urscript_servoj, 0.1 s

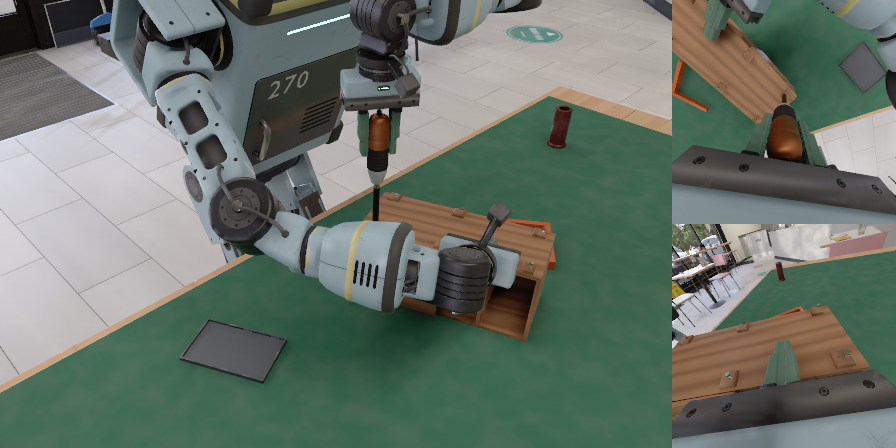R joints 79 16 -54 55 118 -82 -88, 545 -6 151, -32 87 -37, 94 35 0, 0. L joints 125 -1 -87 95 103 -91 62, 369 -90 295, 0 0 -100, -57 -82 0, 33. Torso joints 443. Base. Camera 945 -726 752, -59 56 -58, 69 72 -1
servoj([1.3720, 0.2706, -0.9509, 0.9580, 2.0625, -1.4259, -1.5299]) # right
rq_move(255) # right
servoj([2.1778, -0.0139, -1.5267, 1.6658, 1.7909, -1.5949, 1.0775]) # left
rq_move(178) # left
set_torso([0.443])
set_base([0.000, 0.000, 0.0000])

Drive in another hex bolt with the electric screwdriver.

servoj([1.3727, 0.2696, -0.9566, 0.9528, 2.0543, -1.4253, -1.5301]) # right
servoj([2.1743, -0.0132, -1.5304, 1.6675, 1.7849, -1.5894, 1.0764]) # left
rq_move(201) # left
